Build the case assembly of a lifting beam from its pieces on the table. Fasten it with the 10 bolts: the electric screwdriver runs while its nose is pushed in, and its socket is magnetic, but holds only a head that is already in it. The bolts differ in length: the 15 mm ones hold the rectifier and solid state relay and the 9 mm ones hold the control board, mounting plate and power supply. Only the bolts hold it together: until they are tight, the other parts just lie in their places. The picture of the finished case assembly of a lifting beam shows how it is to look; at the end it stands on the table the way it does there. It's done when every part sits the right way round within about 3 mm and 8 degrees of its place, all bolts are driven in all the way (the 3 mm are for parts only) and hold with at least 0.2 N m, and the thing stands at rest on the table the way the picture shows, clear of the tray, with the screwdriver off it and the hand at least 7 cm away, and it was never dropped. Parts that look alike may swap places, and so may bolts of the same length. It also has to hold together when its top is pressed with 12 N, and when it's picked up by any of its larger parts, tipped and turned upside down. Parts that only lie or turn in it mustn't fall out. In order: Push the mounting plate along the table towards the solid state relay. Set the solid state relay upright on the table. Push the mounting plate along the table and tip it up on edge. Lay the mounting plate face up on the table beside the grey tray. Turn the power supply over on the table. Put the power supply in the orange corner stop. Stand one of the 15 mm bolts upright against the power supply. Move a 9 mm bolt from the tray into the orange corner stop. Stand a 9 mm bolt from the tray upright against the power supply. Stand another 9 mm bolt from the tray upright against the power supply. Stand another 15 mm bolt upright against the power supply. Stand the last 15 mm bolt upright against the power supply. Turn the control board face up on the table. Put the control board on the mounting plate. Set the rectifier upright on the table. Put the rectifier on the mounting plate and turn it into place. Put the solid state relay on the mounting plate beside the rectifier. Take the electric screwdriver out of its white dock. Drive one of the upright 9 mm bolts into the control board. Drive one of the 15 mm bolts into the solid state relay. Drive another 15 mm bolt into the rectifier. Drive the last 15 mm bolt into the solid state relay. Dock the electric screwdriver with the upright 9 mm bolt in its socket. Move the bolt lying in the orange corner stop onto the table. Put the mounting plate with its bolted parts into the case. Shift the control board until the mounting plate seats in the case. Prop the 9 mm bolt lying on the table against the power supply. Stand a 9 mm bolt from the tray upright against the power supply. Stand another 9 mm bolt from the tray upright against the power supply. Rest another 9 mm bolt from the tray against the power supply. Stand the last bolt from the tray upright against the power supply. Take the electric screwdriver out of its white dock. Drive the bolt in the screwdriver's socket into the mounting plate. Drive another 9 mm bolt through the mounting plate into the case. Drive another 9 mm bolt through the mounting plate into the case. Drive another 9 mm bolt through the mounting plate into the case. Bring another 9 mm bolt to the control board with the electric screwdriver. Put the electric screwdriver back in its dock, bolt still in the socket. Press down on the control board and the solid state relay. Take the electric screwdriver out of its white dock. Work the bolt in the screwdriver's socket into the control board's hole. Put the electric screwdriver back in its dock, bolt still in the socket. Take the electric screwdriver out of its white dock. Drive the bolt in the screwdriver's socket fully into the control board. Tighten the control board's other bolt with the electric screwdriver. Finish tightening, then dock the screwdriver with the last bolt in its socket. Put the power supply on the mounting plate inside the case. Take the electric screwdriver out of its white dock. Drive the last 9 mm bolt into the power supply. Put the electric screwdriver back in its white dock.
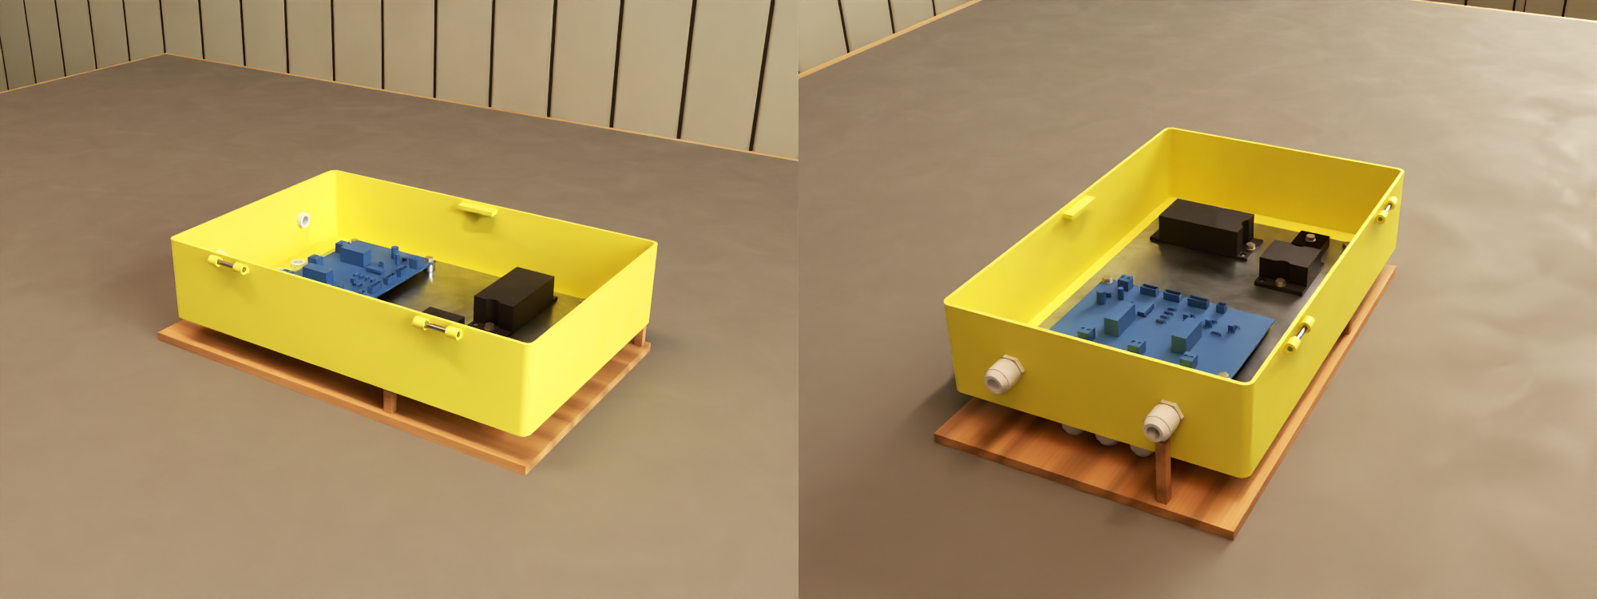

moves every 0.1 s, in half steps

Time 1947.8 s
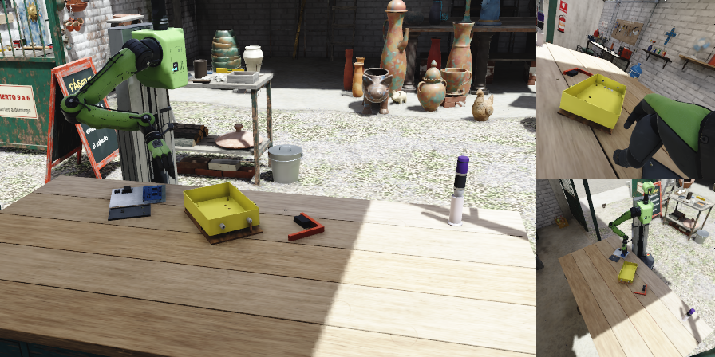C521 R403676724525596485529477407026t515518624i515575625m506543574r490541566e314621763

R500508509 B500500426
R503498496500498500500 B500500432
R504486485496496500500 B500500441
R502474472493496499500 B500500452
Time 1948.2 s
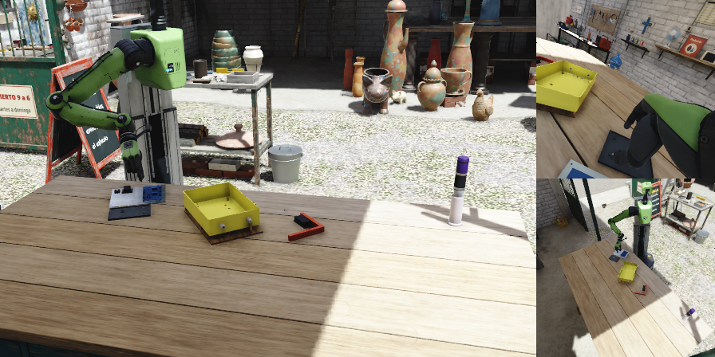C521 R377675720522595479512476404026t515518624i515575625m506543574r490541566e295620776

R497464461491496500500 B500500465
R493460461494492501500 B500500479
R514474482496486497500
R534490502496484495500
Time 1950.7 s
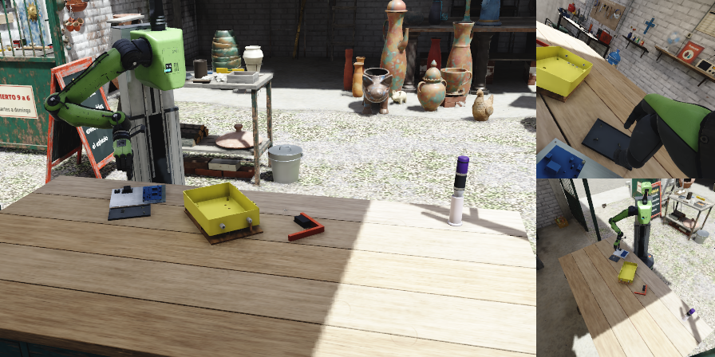C521 R368676724507597479516478404026t515518624i515575625m506543574r490541566e291625785

R469538566518506529500
R472536566520504528500
R477530564518502525500
R483524557518502520500
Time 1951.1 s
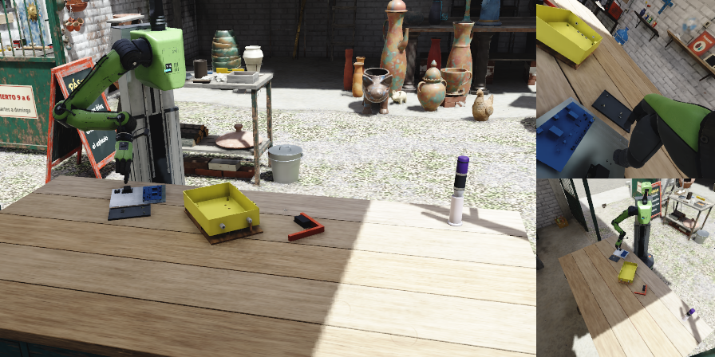C521 R361683738487599491516493402026t515518624i515575625m506543574r490541566e294634795

R487518548517500516500
R492514539513500514500
R494508529511500510500
R496508520507500506500
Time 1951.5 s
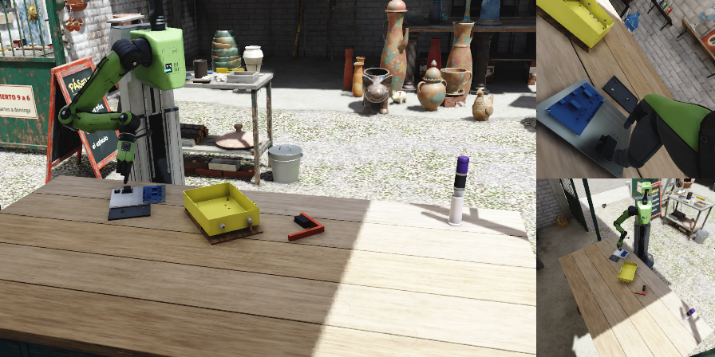C521 R358686746477597500516504401026t515518624i515575625m506543574r490541566e297639800

R498512510505500502500
R499516503
hold
hold
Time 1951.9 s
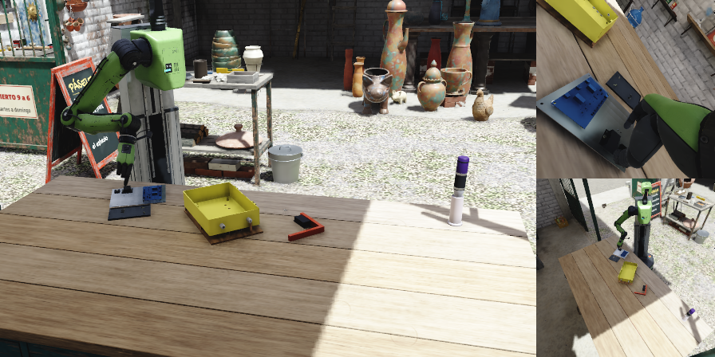C521 R358689748476597503516507401026t515518624i515575625m506543574r490541566e297641802

hold
hold
hold
hold
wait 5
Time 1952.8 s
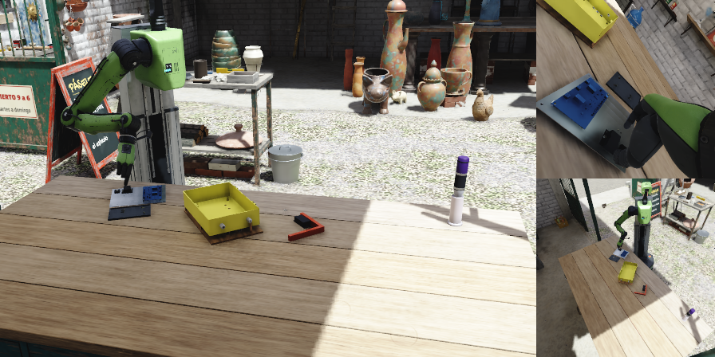C521 R358689748476597503516507401026t515518624i515575625m506543574r490541566e297641802

hold
hold
hold
hold
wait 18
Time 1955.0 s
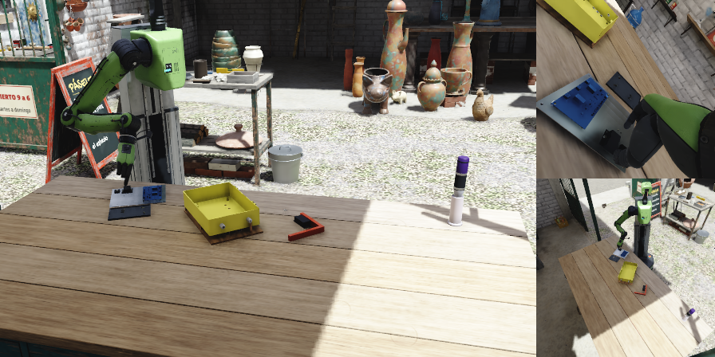C521 R358689748476597503516507401026t515518624i515575625m506543574r490541566e297641802

hold
hold
R500506500501498502500
R498516501504496503500
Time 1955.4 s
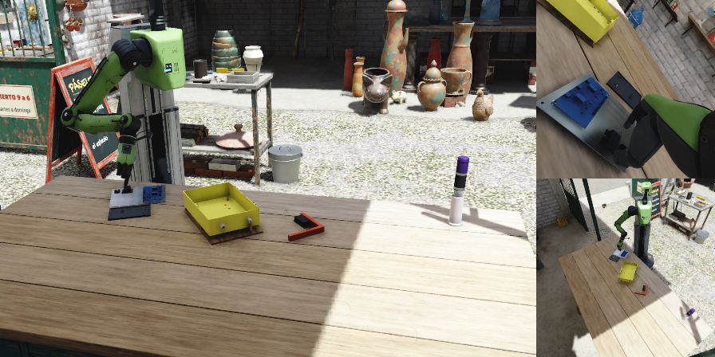C521 R358689748475597503517507402026t515518624i515575625m506543574r490541566e298641802

R498524501504498503500
R497526499504500498500
R497526499
R498524501500500496500
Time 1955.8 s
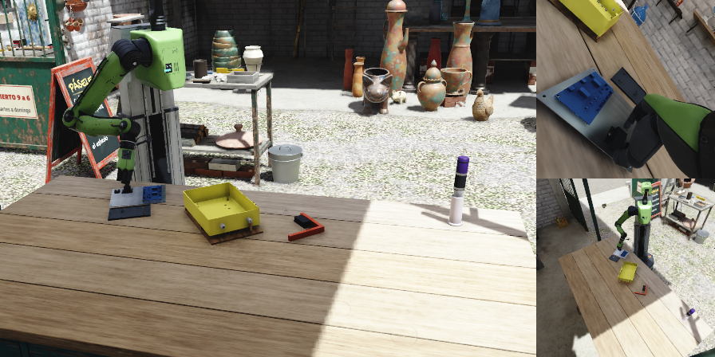C521 R357695747476597505517509402026t515518624i515575625m506543574r490541566e298642804

R501518502500500496500
R501514502
R500510500501500497500
R500508500
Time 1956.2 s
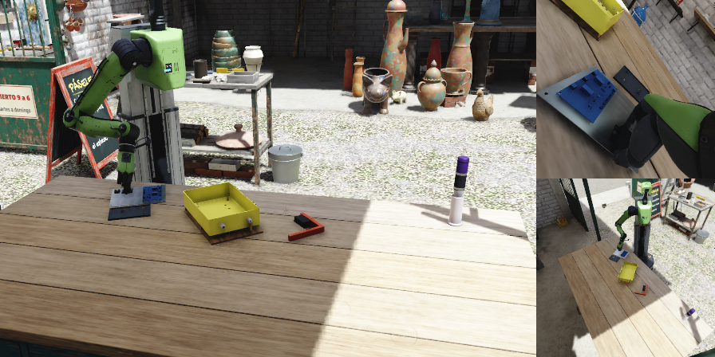C521 R357698748478597505517509402026t515518624i515575625m506543574r490541566e298642806

hold
R500502500
hold
Ri500501500
hold
Ri499500500
Rt500504500i500496500
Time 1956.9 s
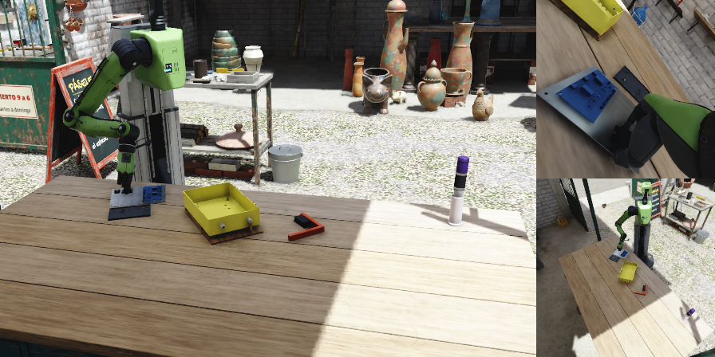C521 R357698748478598505518509402026t515518624i515575625m506543574r490541566e298642806

hold
Rt500504500i500495500
Rt500503500i500495500
Rt500498500i500495500
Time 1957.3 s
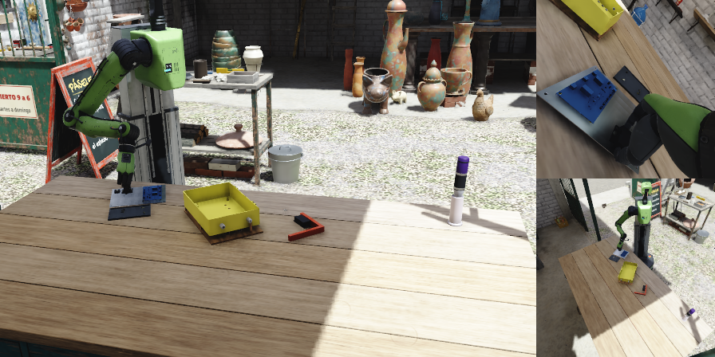C521 R357698748478598505518509402020t515522624i515571625m506543574r490541566e298642806

Ri501495500
Ri501494500
hold
Ri500493500
Rt500509499i501489497
Rt502525494i504475491m500500497r500500498
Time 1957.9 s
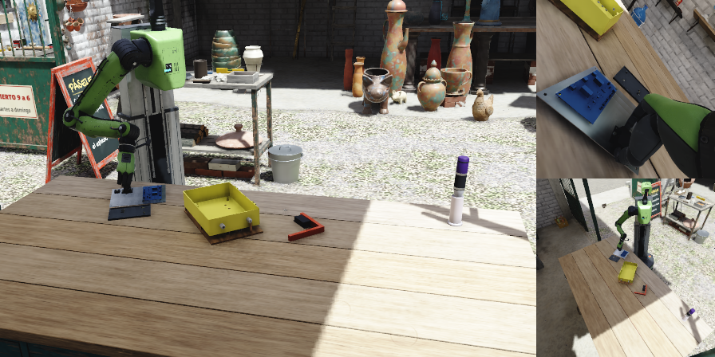C521 R357698747479598505518509402016t515524624i515567626m506543574r490541566e298642806

Rt504538486i508463481r500500497
Rt504537485i508462481m500500497
Rt504538484i508461480m500500497r500500497
Rm500500497r500500497
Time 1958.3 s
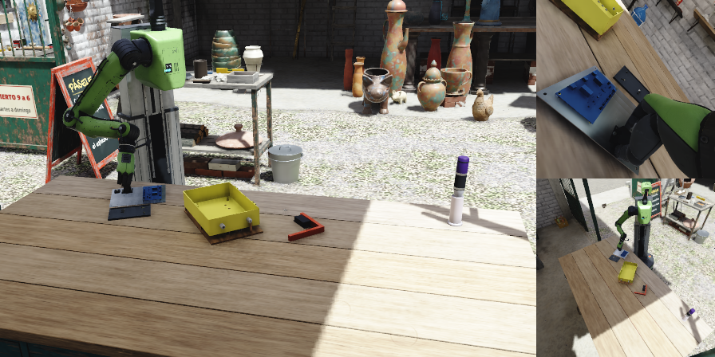C521 R357698747478598505518509402014t515526623i515566625m507543570r490541562e298642806

Rm500500497
Rt504537484m500500497r500501497
Rm500500497
Rm500500497r500501497
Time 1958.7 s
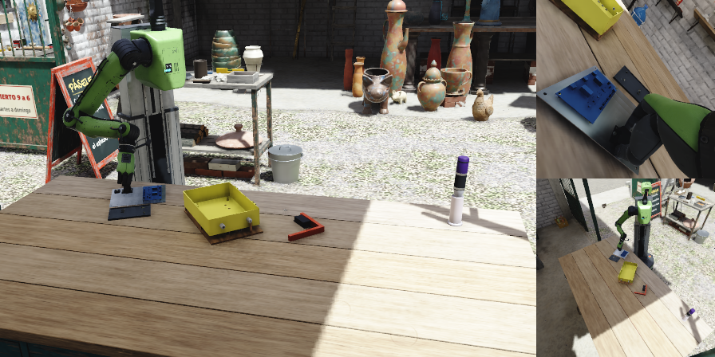C521 R357698747478598505518509402014t515526623i515566625m507543566r490542558e298642806

Rm500500497
Rm500501498r500501498
hold
R499500503m500501499r500501499
R499498503
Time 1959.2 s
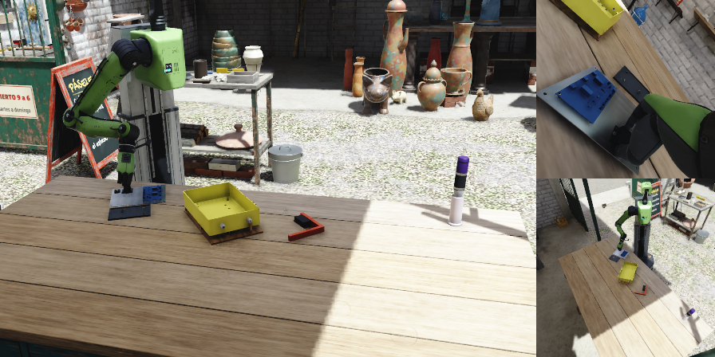C521 R357698747478598505518509402014t515526623i515566625m507544563r490543556e298642806

R499494503501500502500
R499490503
R501488502
R501490502498500501500
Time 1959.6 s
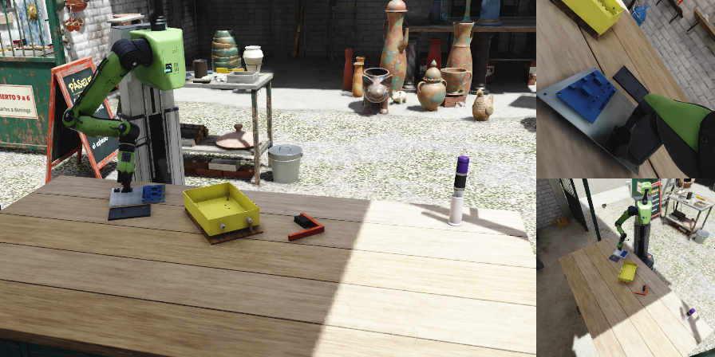C521 R357697748477597505517509402014t515526624i515566625m507545563r490543556e298642805

hold
hold
R502498499
hold
R503492501
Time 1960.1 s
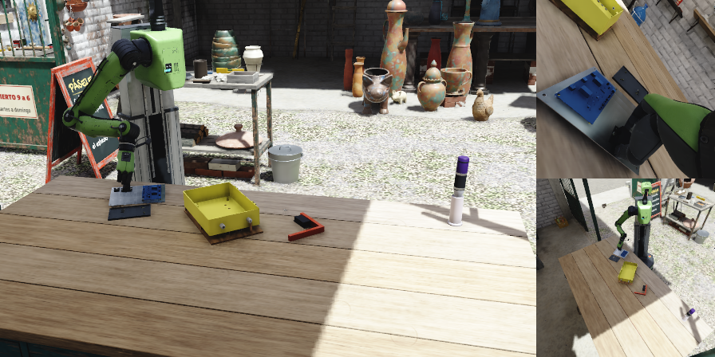C521 R357696748477597505517509402014t515526624i515566625m507545563r490543556e298642805

R503480501e500484500
R500464500e500466500
R500450500e500448500
R500440500e500440500
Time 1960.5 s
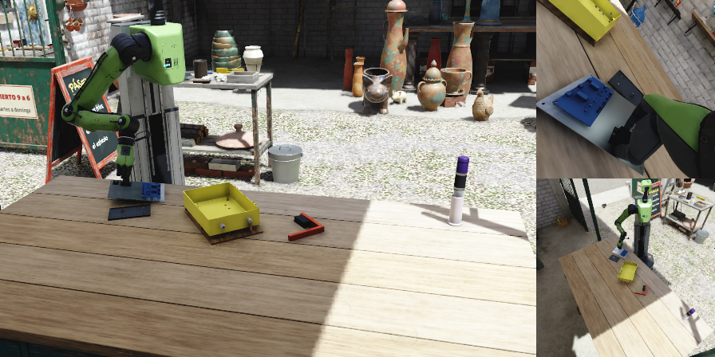C521 R357689748477597505517509402014t515526624i515566625m507545563r490543556e298637805

R501434502e501432502
R500432500e502426504
R500434500e503424505
R500438500502500499500t505537484e505426506
